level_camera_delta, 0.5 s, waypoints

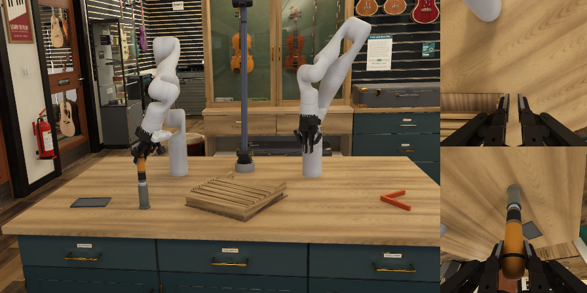R -329 422 1558, -39 87 31, -61 0 -79, 31. L 352 438 1673, -1 100 0, 79 1 -61, 14. Camera 633, -1 24 97, 100 4 0

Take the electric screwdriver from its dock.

R500463500500500500490 L500500500
